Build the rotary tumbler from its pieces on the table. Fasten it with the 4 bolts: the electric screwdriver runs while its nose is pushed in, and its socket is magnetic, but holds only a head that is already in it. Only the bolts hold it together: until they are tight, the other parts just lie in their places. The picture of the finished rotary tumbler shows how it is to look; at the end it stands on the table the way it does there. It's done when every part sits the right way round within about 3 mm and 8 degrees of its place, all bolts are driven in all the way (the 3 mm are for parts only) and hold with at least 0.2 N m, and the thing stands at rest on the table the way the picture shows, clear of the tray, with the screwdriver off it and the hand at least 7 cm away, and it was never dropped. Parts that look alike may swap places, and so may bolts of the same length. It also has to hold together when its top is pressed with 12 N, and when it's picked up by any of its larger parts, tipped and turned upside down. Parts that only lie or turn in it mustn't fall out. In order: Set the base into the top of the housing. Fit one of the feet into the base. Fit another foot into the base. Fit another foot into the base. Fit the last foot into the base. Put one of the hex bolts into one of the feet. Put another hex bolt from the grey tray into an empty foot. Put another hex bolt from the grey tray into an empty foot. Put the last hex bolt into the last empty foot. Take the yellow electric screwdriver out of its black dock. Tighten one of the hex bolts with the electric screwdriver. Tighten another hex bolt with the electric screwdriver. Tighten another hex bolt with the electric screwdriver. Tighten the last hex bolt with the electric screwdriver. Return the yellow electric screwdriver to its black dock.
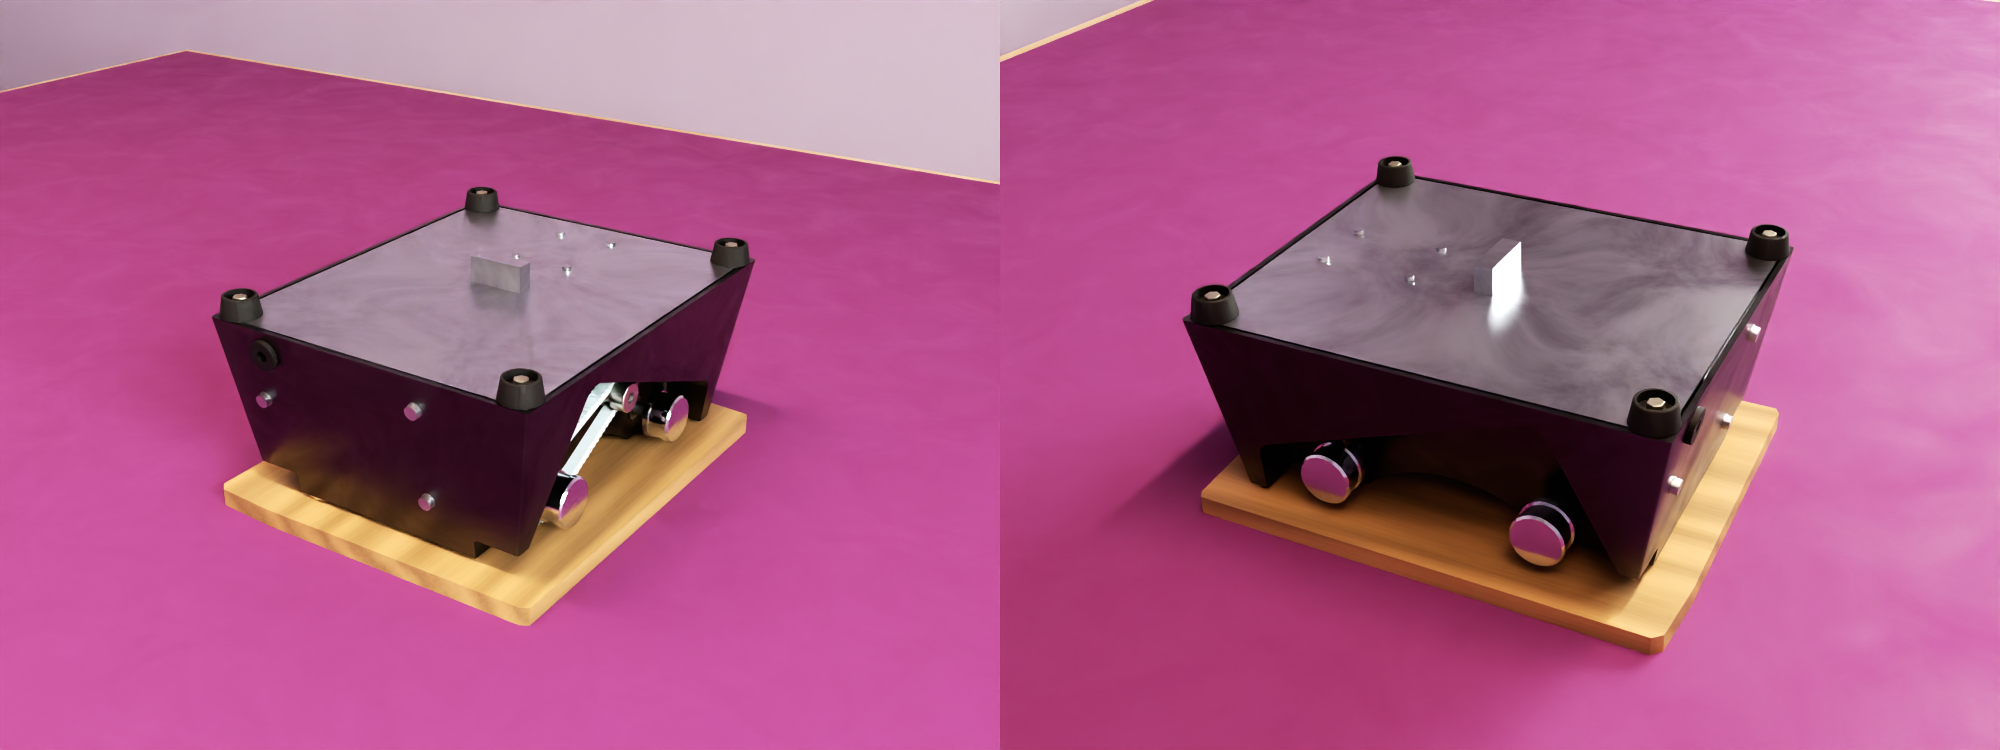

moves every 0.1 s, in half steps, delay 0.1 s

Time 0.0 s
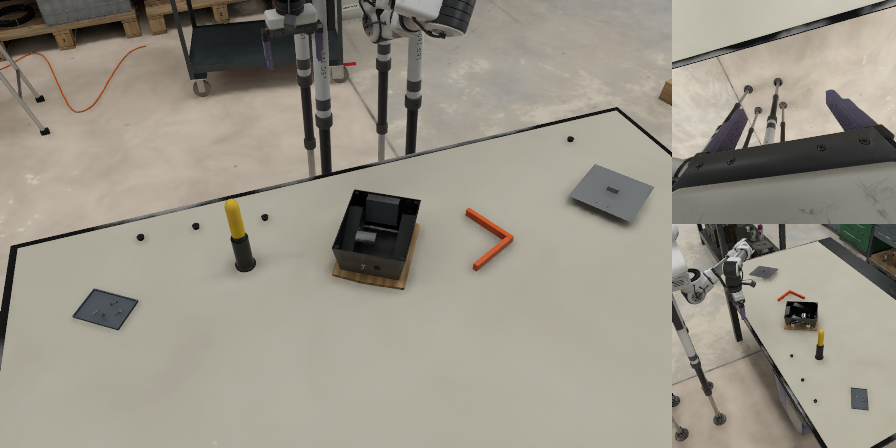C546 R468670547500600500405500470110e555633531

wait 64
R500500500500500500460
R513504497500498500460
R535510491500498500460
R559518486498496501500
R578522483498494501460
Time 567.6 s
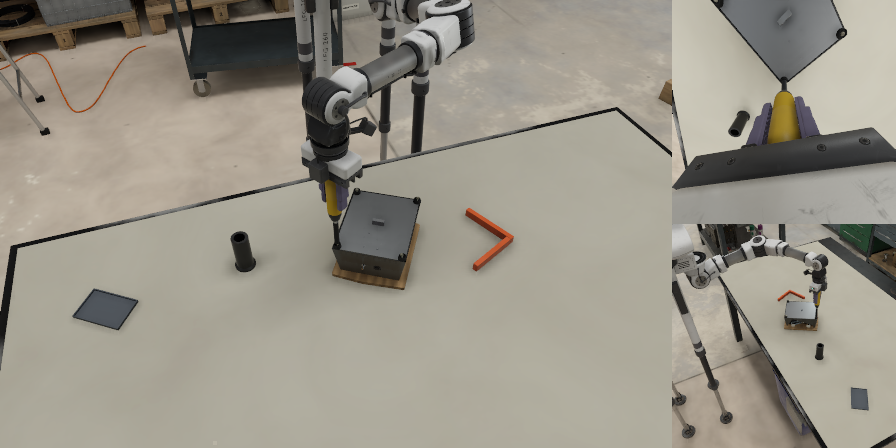C546 R492688443502600500575499434030e552631510

hold
hold
hold
hold
hold
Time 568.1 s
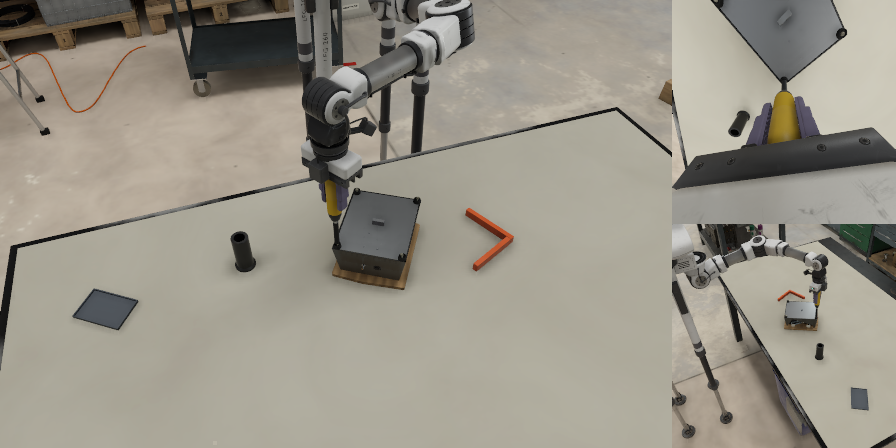C546 R492688443502600500575499434030e552631510

hold
hold
hold
hold
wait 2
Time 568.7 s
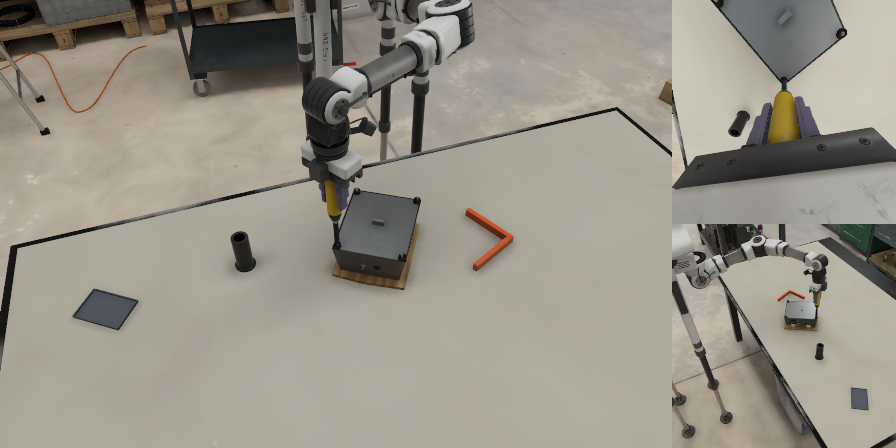C546 R492688443502600500575499434030e552631510

hold
hold
hold
hold
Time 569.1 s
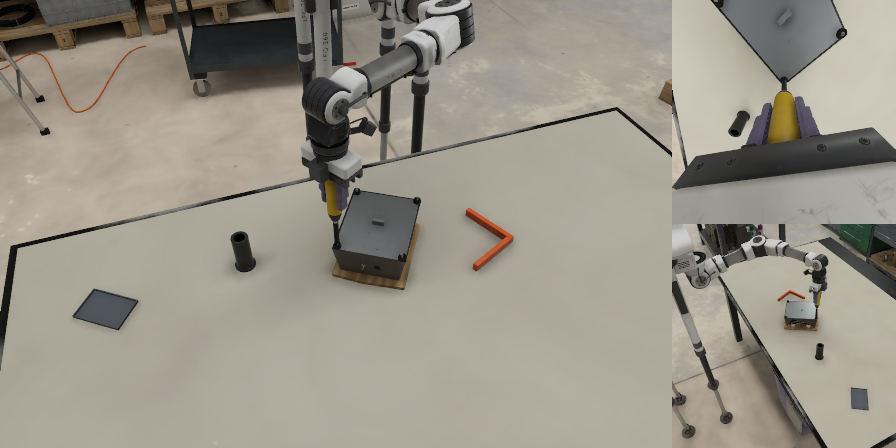C546 R492688443502600500575499434030e552631510

hold
hold
hold
hold
hold
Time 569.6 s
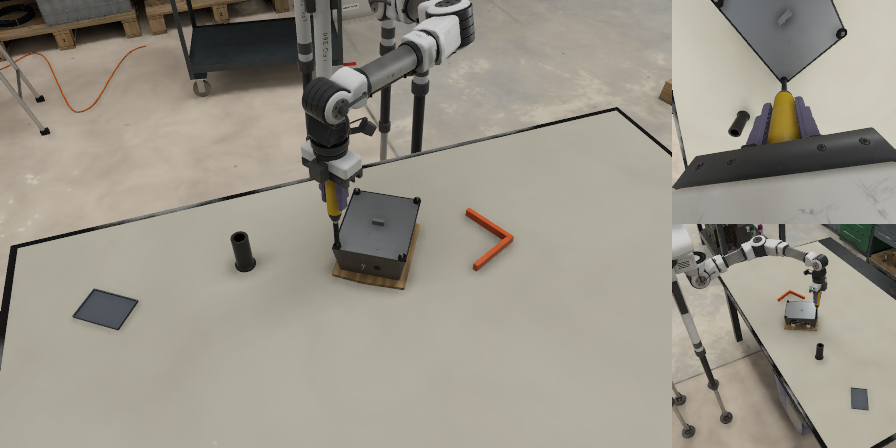C546 R492688443502600500575499434030e552631510

hold
hold
hold
hold
hold
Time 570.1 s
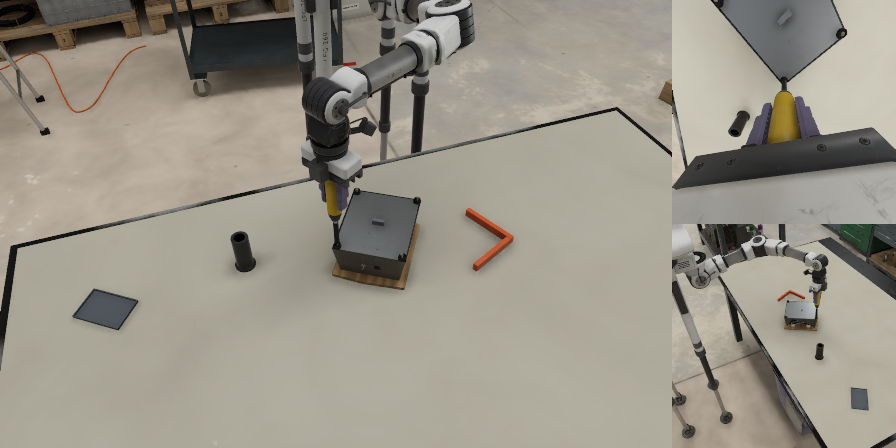C546 R492688443502600500575499434030e552631510

hold
hold
hold
hold
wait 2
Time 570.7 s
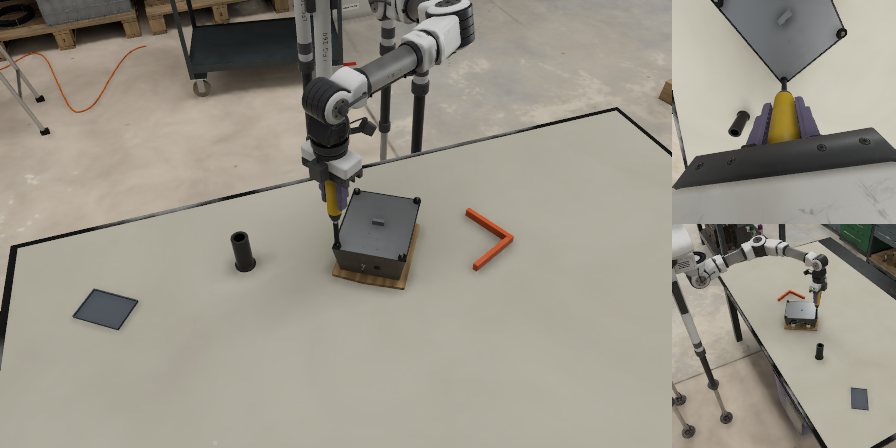C546 R492688443502600500575499434030e552631510

hold
hold
hold
hold
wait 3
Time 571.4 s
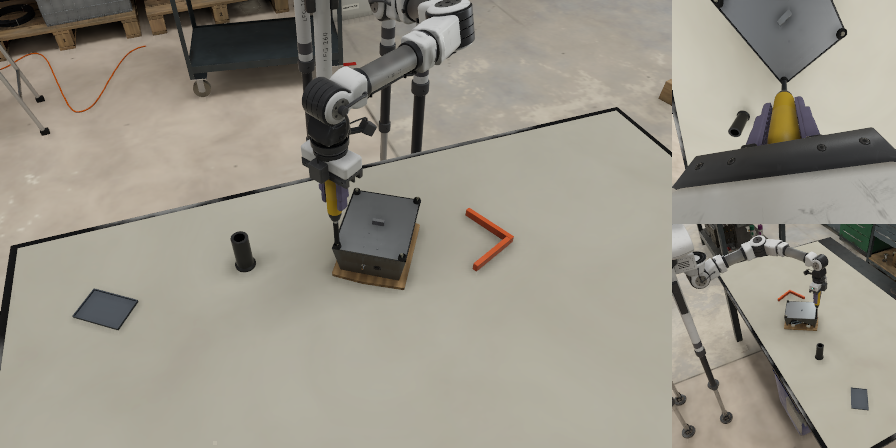C546 R492688443502600500575499434030e552631510

hold
hold
hold
hold
